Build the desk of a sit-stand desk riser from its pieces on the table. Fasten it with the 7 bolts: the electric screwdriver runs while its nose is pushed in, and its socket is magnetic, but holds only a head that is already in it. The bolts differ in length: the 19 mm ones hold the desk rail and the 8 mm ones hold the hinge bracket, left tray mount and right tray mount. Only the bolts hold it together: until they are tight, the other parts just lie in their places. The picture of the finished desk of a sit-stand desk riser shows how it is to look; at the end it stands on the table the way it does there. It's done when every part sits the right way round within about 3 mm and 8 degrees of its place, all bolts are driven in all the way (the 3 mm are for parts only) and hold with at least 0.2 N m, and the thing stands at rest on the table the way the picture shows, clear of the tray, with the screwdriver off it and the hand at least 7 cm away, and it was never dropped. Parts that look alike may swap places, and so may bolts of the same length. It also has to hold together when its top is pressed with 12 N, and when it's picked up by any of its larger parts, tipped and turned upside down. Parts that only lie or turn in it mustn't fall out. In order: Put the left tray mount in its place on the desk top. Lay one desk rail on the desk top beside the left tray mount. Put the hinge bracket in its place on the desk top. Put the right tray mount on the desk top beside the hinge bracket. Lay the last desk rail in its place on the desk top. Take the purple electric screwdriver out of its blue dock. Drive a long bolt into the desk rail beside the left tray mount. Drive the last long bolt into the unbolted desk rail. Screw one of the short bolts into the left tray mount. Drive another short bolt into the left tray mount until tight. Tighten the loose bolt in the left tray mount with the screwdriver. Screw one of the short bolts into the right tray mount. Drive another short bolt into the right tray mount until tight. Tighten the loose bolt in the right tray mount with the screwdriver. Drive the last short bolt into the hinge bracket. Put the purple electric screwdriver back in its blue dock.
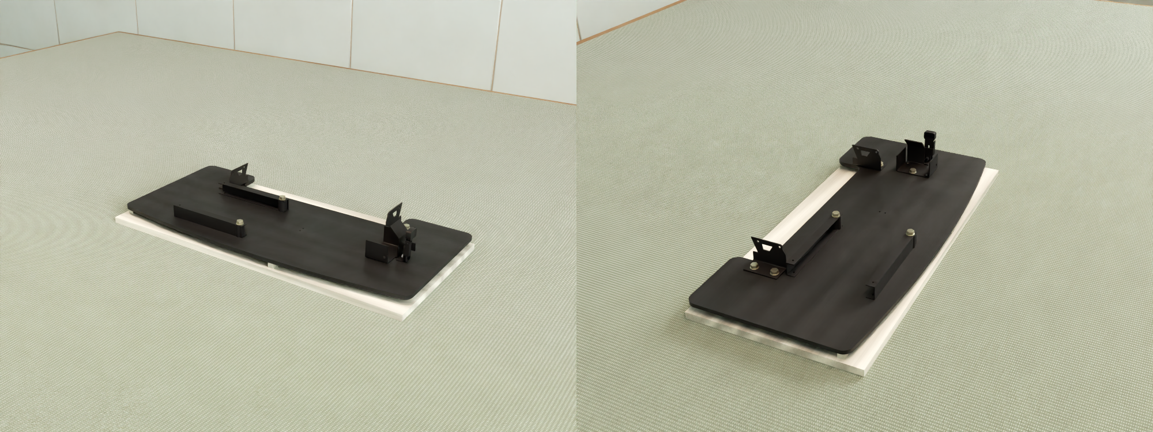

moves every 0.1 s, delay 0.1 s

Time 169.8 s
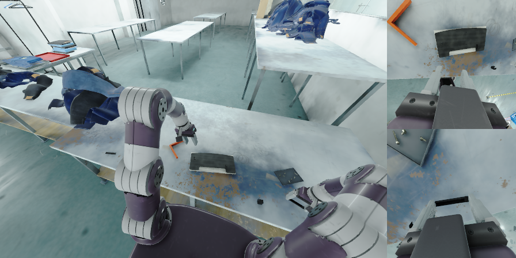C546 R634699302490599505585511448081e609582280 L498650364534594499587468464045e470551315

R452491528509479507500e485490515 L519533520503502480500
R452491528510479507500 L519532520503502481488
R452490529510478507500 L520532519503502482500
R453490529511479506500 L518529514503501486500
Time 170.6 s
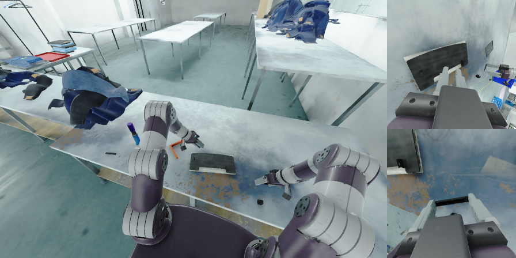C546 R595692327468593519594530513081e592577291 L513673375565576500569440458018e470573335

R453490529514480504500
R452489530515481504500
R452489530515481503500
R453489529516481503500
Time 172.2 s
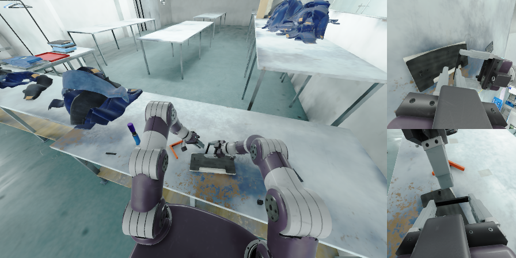C546 R519678375432561540533476591081e556590306 L513674375566575500569440458018e470573335

hold
R499499500
hold
hold
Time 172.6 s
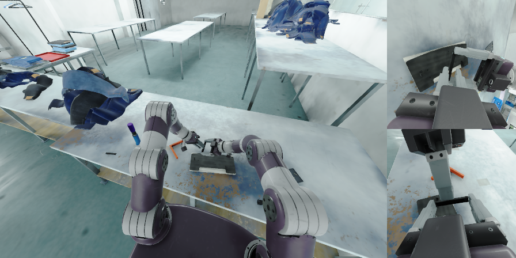C546 R516677377431559542531472591081e555591307 L513674375566575500569440458018e470573335

hold
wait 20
L502502499
L504505500501500501500
L505506500
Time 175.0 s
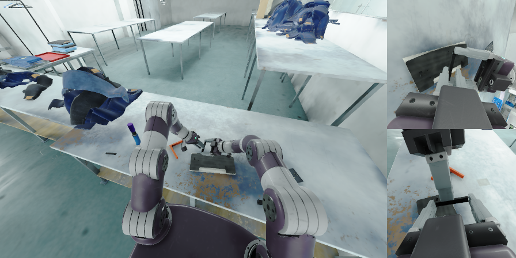C546 R516677377431559542531472591081e555591307 L514675376565576500569441458018e471574335

L506505500501500501500
L504503499
hold
hold
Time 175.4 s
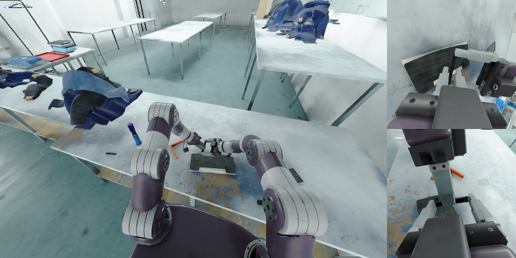C546 R516677377431559542531472591081e555591306 L515677376565576501569442458018e472575336

L500499499500500500482
hold
hold
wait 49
R500499499500500500514
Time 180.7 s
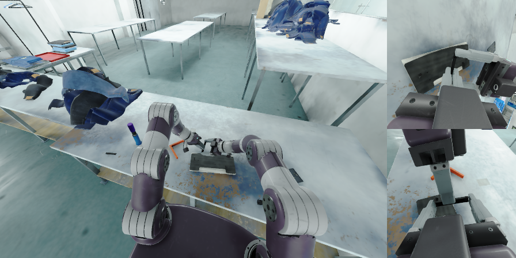C546 R516677377431559542531472591081e555591306 L515677376565576501569442458006e472575336

R500499499500500500507
hold
hold
R504496496
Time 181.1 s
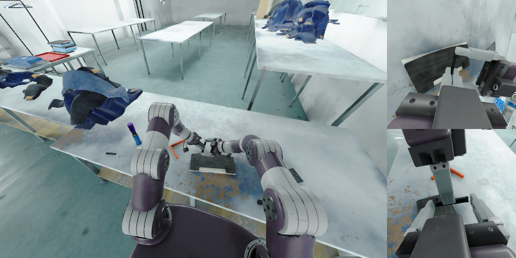C546 R516677377431559542531472591088e555591306 L515677376565576501569442458006e472575336

R510492492
R519492485495502500495
R528496475487506500500
R534503468479510499494 L502500498498497501500
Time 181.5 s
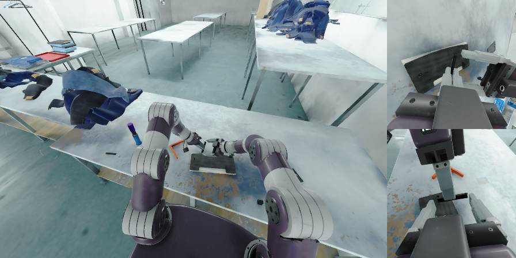C546 R522675373432561540533477591083e559585303 L515677376565576501569442458006e472575336

R538509463475512497500 L506502497495493503500
R540512460473515496493 L511506495490487506500
R540513459472516496500 L515509492485480509500
R541514459472517495494 L519511490482473511500
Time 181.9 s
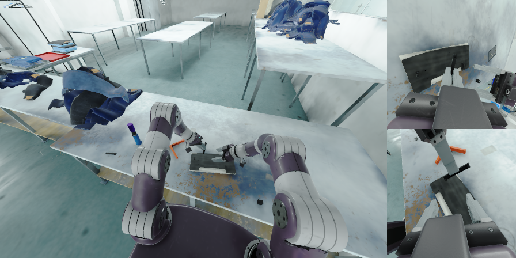C546 R538678357441575529551507586070e566578300 L518679375560580501578442475006e477575335

R541514459474518493500 L521512490482470513500
R540513459475519491494 L522512489483469513500
R540512459476520490500 L521512489484467513500
R540512458477521489493 L521512489485466513500
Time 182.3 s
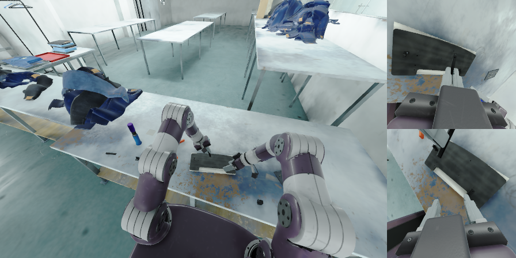C546 R554684341454588513573529562058e571574298 L527684370543590501587458525006e489575333

R541513458478522488500 L520512490487465513500
R541513458479522487494 L521512490489465512500
R541513457480522486500 L521511490491464512500
R541512458481522485494 L521511490492463513500
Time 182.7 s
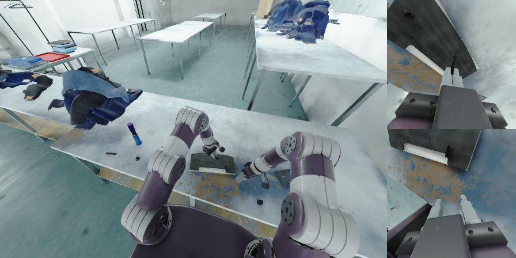C546 R571689323470595497592529526045e577572296 L536690366525597501568482571006e501579330

R541511459482523483500 L520512489494463513500
R537510461484522483495 L519515490496465512500
R533509466487519484500 L517519491498468511500
R524511473491514488500 L511521493499476508500
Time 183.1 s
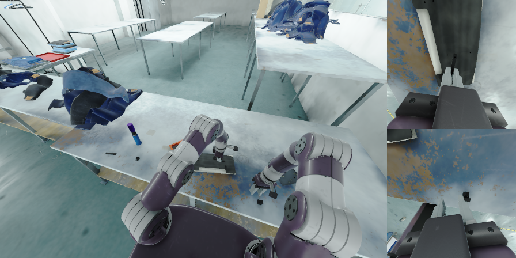C546 R588694307487597481599511490034e583574295 L544696363506600500526498597006e512588326

R513513483495507492500 L505520496500487504500
R504511492498503496500 L500514498
L498506499
hold
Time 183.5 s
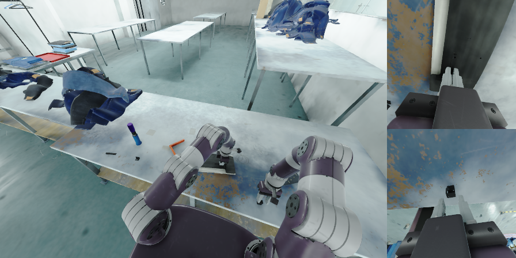C546 R593699301494597475598501479034e585577296 L547704361500600500509500600006e515594326

R499499499
hold
hold
hold
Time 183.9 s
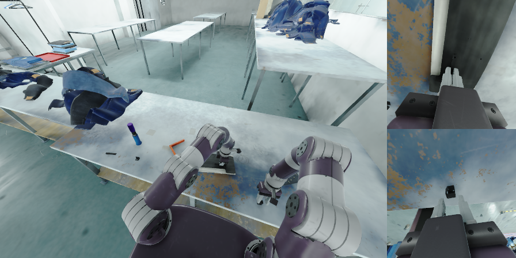C546 R593699301494597475598501479034e585577296 L547704361500600500509500600006e515594326

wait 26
L499501499
L498504499
L498504499
L498503499
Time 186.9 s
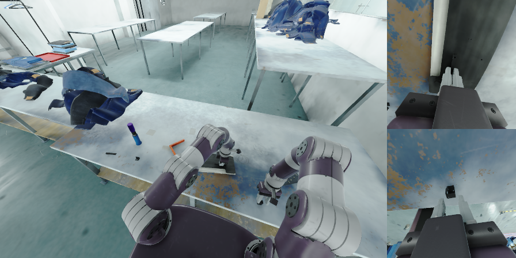C546 R593699301494597475598501479034e585577296 L546705361500600500509500600006e515595327

hold
L499500499
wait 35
L499500499
hold
hold
hold
hold
hold
hold
hold
hold
hold
hold
hold
hold
hold
hold
hold
hold
R499501499
R499506499500499499500
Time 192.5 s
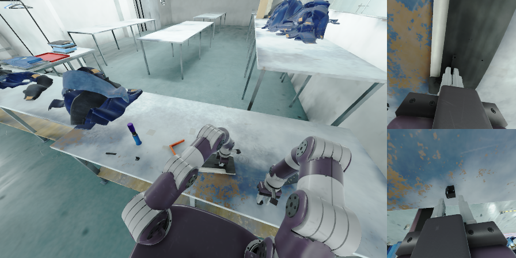C546 R593699301494597475598501479034e585577296 L546705361500600500509500600006e515596327

R498510498
R498511497
R499509497
R499505498
